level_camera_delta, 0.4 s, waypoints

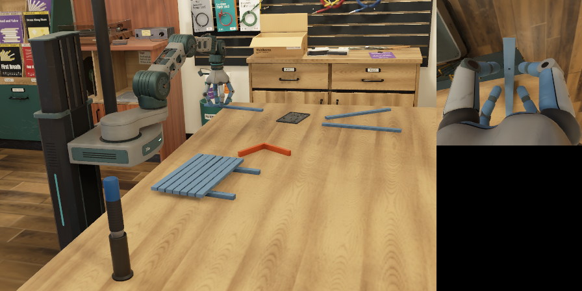R -28 614 2444, 0 100 0, 97 0 25, 58, tips 0 -39 158, 38 0 158, 0 38 158, -38 0 158. Base. Camera 1400, -2 32 95, 100 5 0

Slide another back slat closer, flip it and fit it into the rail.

R469503518500500500499t500500500i500500500m500499500r500500500 B500500500
